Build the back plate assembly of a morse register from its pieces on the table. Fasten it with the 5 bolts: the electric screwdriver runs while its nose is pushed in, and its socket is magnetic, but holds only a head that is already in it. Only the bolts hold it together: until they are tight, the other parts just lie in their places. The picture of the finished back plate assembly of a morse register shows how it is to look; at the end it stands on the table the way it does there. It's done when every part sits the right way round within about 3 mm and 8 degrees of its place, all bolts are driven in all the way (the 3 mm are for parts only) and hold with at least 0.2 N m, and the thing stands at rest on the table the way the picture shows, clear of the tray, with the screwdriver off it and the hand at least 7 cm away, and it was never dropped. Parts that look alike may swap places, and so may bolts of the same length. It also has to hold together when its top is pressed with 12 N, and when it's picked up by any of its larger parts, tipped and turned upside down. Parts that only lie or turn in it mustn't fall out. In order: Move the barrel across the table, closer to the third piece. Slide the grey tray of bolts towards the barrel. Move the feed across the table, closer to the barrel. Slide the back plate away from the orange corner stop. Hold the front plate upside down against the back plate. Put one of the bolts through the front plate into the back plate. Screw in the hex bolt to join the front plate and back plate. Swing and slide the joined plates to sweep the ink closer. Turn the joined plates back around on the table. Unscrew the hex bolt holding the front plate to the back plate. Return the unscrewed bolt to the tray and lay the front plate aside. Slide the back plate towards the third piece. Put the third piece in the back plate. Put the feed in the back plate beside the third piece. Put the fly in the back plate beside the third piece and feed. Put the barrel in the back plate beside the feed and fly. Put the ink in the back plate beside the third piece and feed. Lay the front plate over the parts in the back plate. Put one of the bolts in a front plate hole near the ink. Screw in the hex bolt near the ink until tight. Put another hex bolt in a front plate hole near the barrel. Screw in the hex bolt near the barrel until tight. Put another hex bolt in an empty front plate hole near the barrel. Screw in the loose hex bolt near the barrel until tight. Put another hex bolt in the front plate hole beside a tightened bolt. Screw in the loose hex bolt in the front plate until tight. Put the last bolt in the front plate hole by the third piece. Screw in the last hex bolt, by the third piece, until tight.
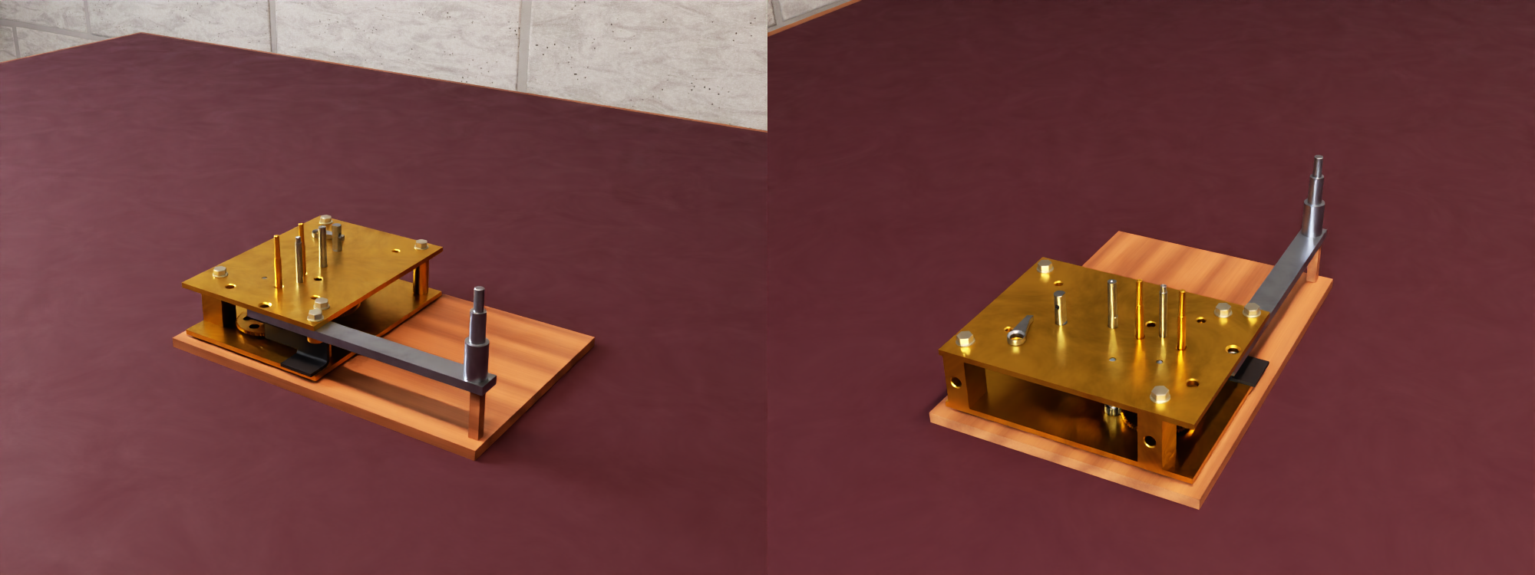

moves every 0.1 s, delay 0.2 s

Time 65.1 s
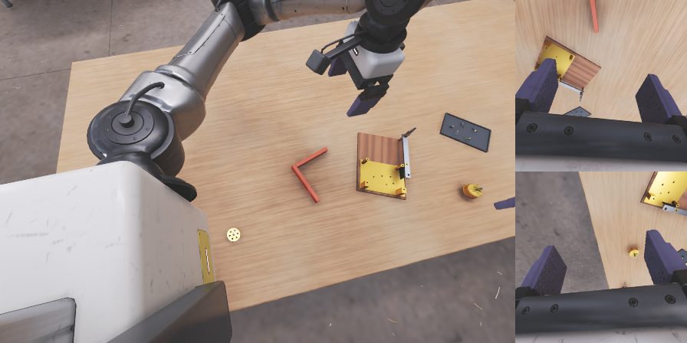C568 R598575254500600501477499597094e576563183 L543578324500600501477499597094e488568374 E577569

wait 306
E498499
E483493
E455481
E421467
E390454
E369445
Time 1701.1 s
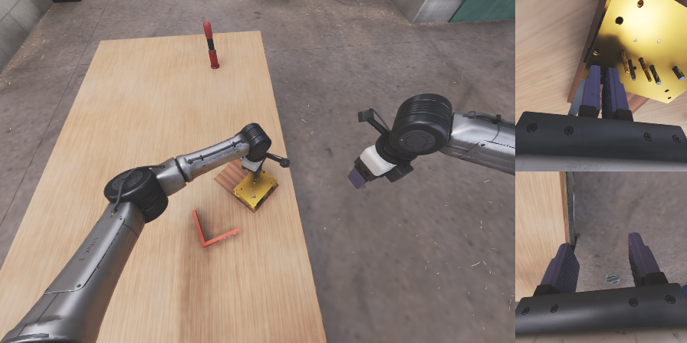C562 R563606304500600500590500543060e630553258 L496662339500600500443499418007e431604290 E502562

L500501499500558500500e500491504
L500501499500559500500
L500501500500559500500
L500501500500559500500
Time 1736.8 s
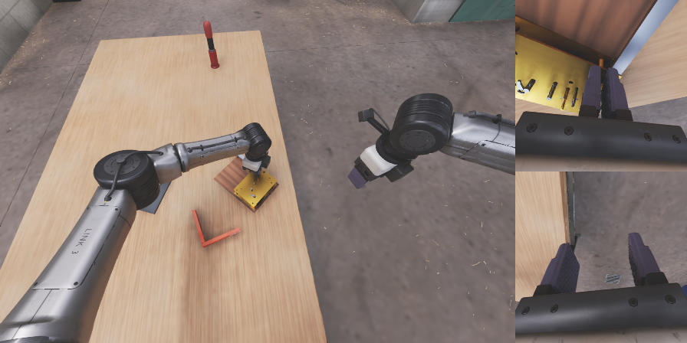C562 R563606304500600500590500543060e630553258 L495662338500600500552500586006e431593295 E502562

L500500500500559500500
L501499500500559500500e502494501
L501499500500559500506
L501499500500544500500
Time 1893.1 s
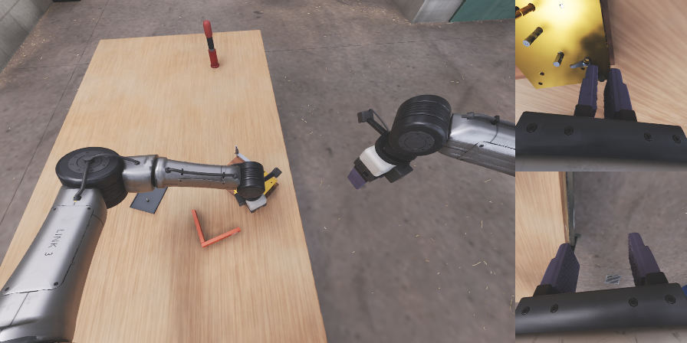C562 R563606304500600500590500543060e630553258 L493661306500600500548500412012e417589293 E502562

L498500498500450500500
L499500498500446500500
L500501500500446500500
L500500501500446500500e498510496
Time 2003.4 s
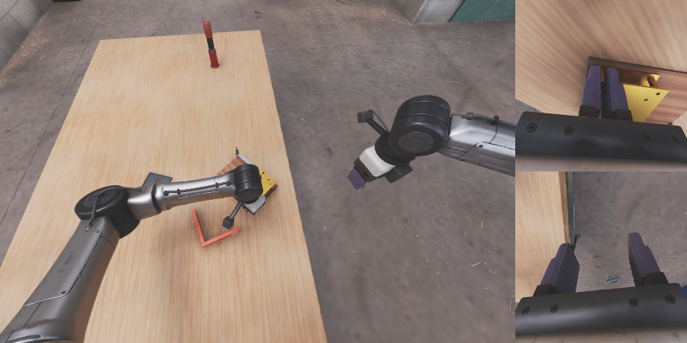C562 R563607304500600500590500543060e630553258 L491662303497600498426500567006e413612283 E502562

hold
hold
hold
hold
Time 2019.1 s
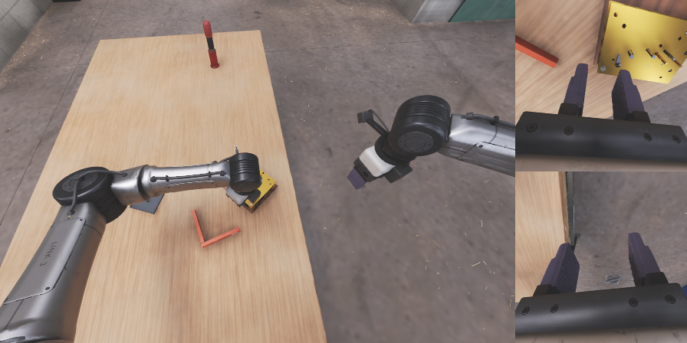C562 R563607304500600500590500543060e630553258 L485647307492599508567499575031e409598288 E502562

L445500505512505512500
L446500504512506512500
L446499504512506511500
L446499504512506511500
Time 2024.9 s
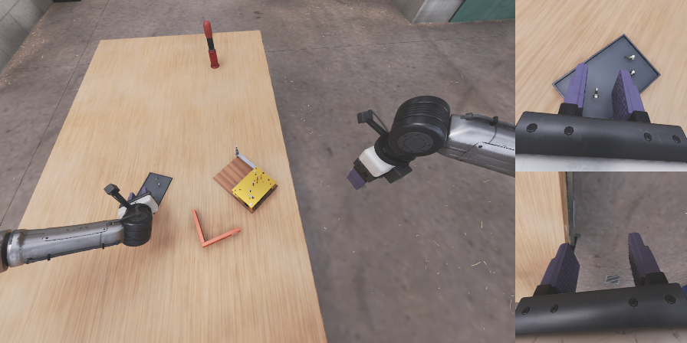C562 R563607304500600500590500543060e630553258 L396660313458553574587500549031e358586249 E502562

L501512500
L501510500
L501508500
L500506500
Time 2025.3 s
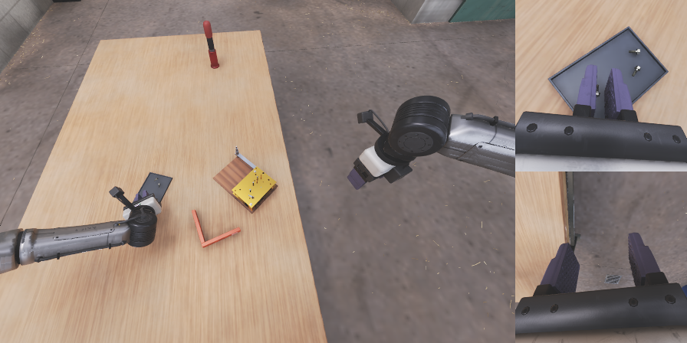C562 R563607304500600500590500543060e630553258 L396665313457552573586500551013e360589250 E502562

hold
hold
hold
hold
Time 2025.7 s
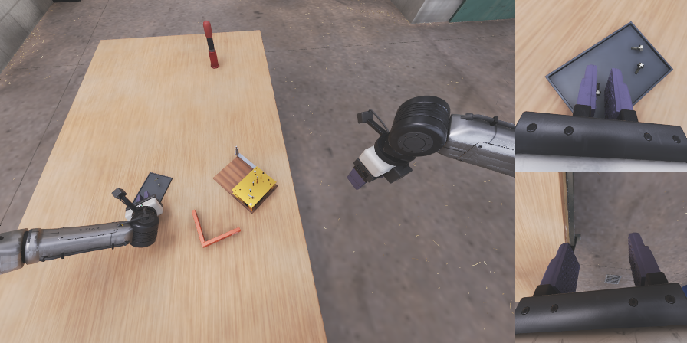C562 R563607304500600500590500543060e630553258 L397667313457553573586500551013e361591251 E502562

hold
hold
L500500499
L500500498
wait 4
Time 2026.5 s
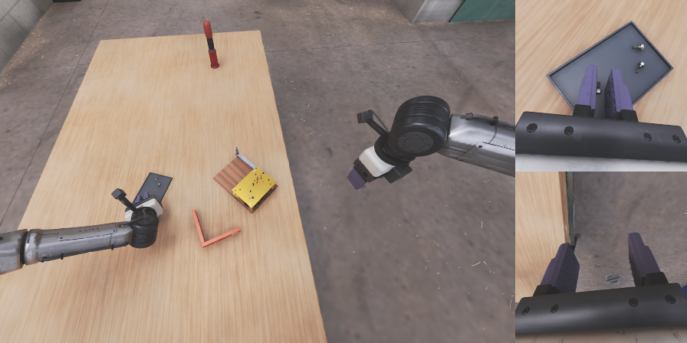C562 R563607304500600500590500543060e630554258 L397667313457553573586500551013e361591251 E502562

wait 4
L500502500
L501503500
L501503500
L500503500
L500503500
L500503500
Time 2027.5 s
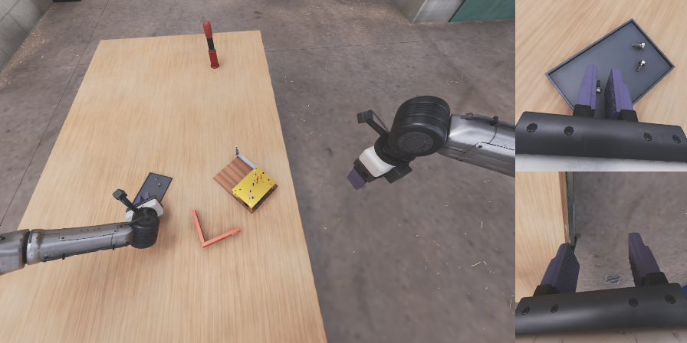C562 R563607304500600500590500543060e630554258 L397668313457553573586500551013e361591251 E502562

L500500500
hold
hold
L500500500
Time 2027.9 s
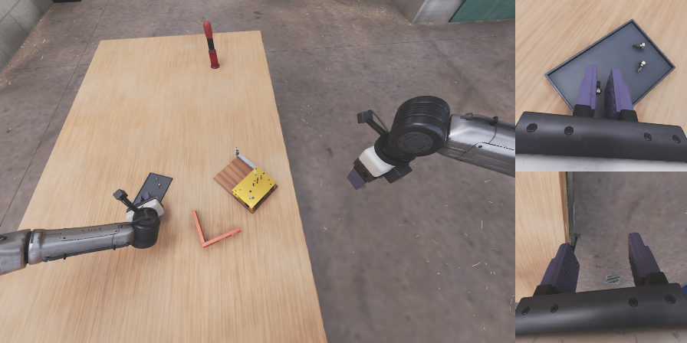C562 R563607304500600500590500543060e630554258 L397668313457552573586500551013e361592251 E502562

hold
hold
hold
hold
L500500500500500500486
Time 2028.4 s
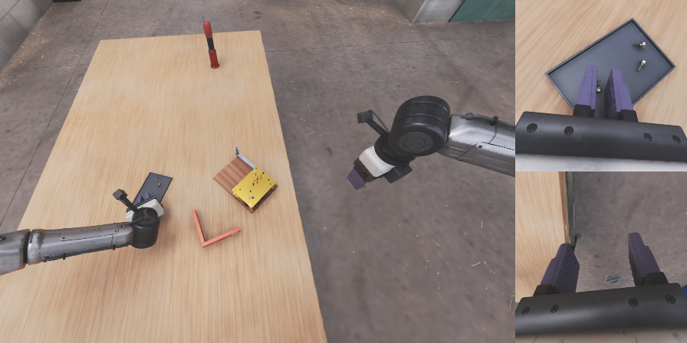C562 R563607304500600500590500543060e630554258 L397668313457553573586500551013e361591251 E502562

hold
hold
hold
hold
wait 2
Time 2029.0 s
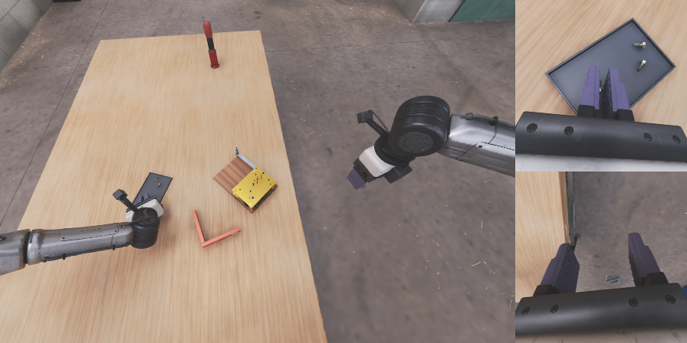C562 R563607304500600500590500543060e630553258 L397668313457553573586500551008e361591251 E502562

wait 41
L501495500499499500500
L502486500499499499500
L503473501498499498500
L504462500497498498500
L508457501495497497500
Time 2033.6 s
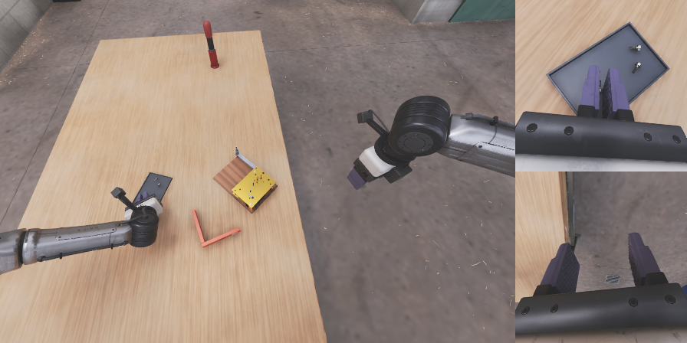C562 R563607304500600500590500543060e630554258 L397664313457554572586500552008e360590251 E502562

L512458502494496496500
L520466503491494493500
L528477503488492490500e509489520
L537489504485490487500
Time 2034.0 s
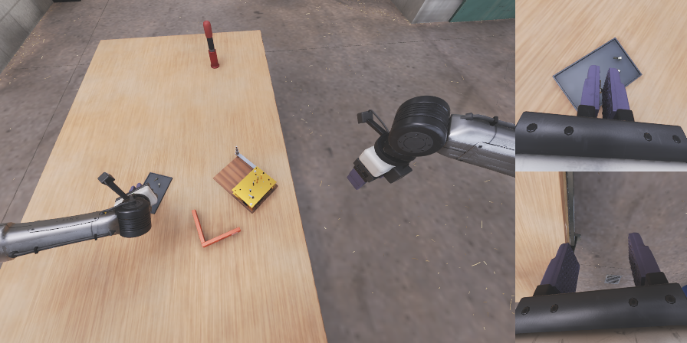C562 R563607304500600500590500543060e630554258 L401647313456562566583499556008e357583249 E502562

L544498504482489484500
L549502503481488482500
L550502503481487482500
L549502504481487481500
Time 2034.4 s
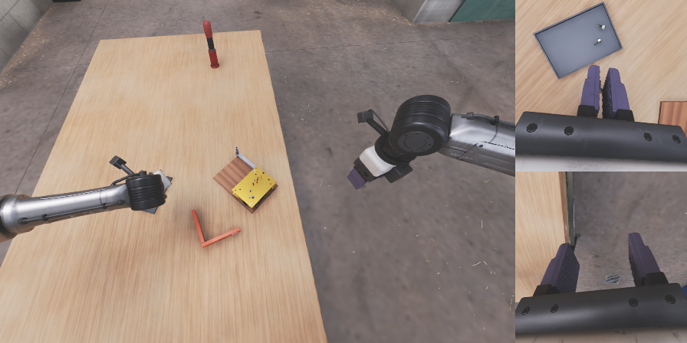C562 R563607304500600500590500543060e630553258 L418643314464583542573497568008e364580260 E502562

L549502504483488480500e524505523
L550502504484488478500
L551501504486487477500
L552501504486487477500
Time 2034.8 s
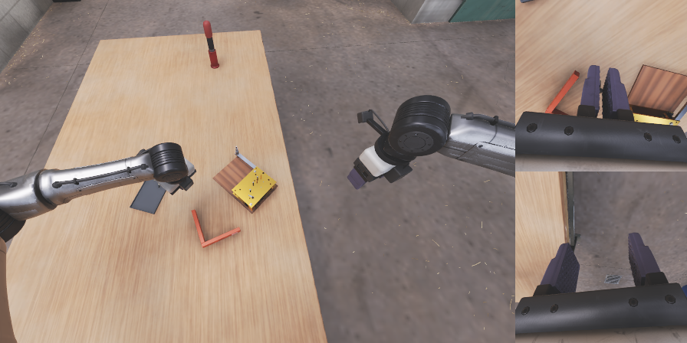C562 R563607304500600500590500543060e630554258 L439644316484598513558498581008e375583272 E502562

L552500505487488478500
L546506505489490482500
L537515505493493488500
L526520503497496493500
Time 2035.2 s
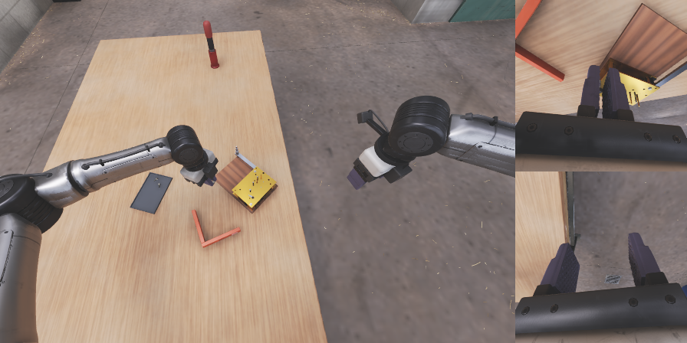C562 R563607304500600500590500543060e630553258 L462644318516598493542499591008e384589278 E502562

L516518502
L508512501
hold
L500501500
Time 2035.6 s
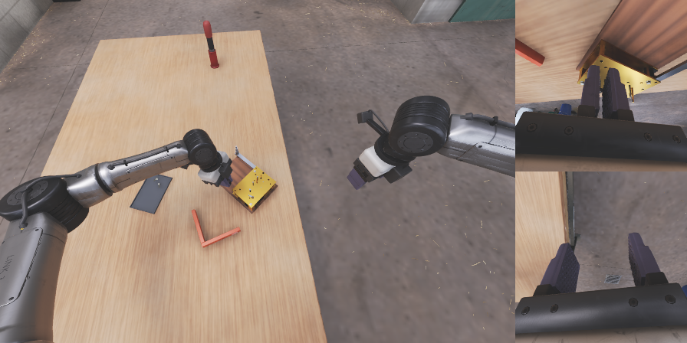C562 R563607304500600500590500543060e630553258 L472651319526596490537500593008e392596281 E502562

hold
hold
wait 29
L502504500e502498502
L504510499
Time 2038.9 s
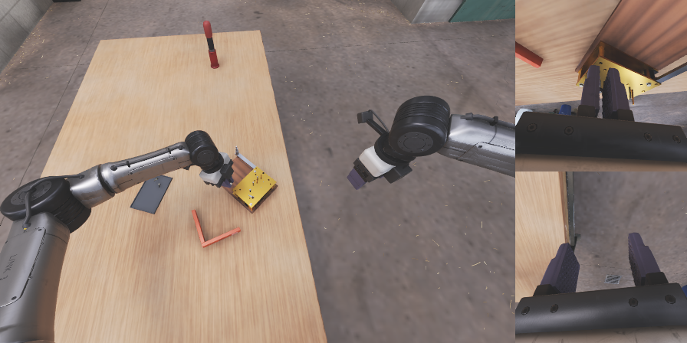C562 R563607304500600500590500543060e630553258 L472652319525596490537500593008e393597281 E502562

L505514498
L505516498
L504514499
L502512499
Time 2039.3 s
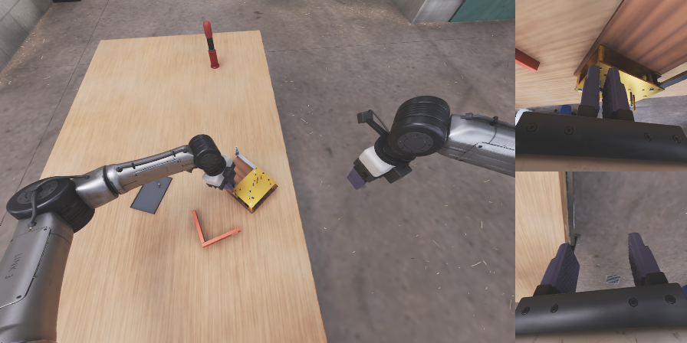C562 R563607304500600500590500543060e630554258 L474656319525596490537500593008e394597281 E502562

L500508499
hold
hold
hold
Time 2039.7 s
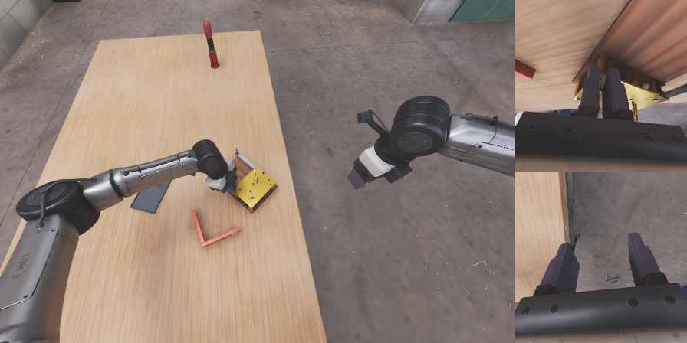C562 R563607304500600500590500543060e630554258 L475661319525596490537500593008e395600281 E502562

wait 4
L501500501
L501500502
hold
hold
hold
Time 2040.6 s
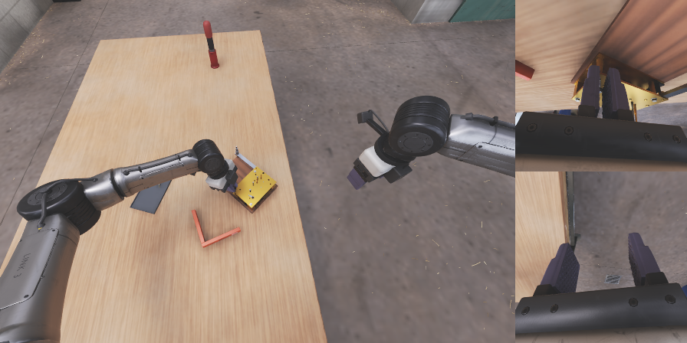C562 R563607304500600500590500543060e630554258 L475661319525596490537500593008e396600281 E502562

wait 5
L501500499
hold
L500500500
hold
hold
hold
hold
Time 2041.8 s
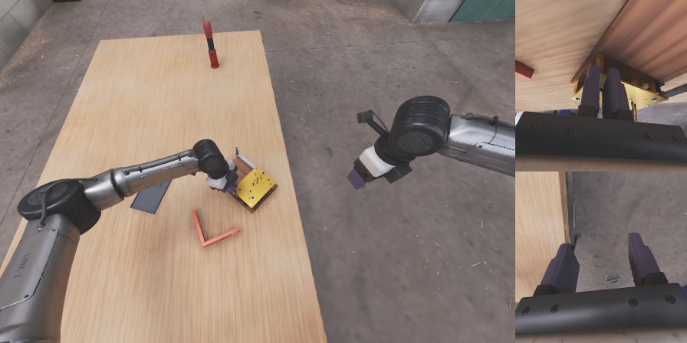C562 R563607304500600500590500543060e630554258 L475661319525596490537500593008e396600281 E502562

hold
hold
L499500499
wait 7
R500501500 L500501500
R500503500 L500503500
R500504500 L500504500
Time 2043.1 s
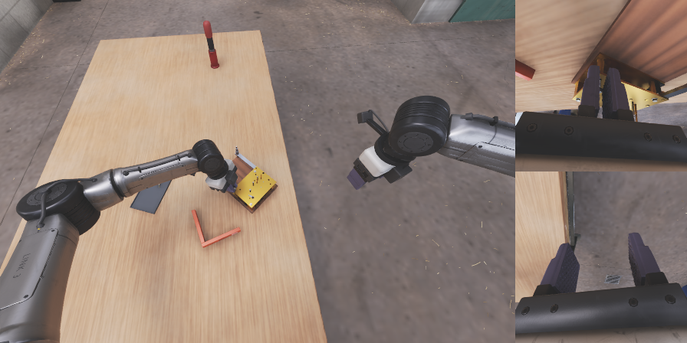C562 R563607304500600500590500543060e630554258 L475661319525596490537500593008e395600281 E502562

hold
hold
hold
R500500500
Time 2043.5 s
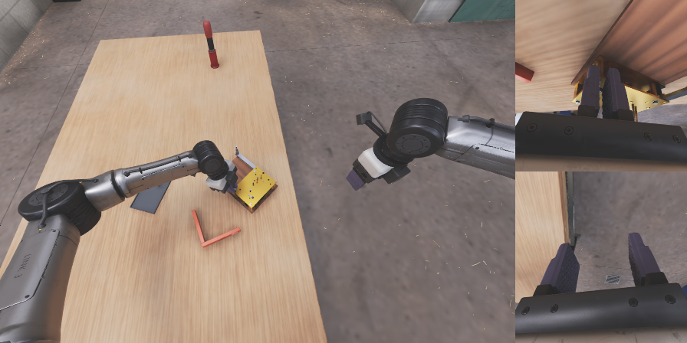C562 R563608304500600500590500543060e630554258 L475662319526596490537500593008e396601281 E502562

hold
hold
hold
L500500500500500500514
L500500500500500500506
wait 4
L500498500
L500494500
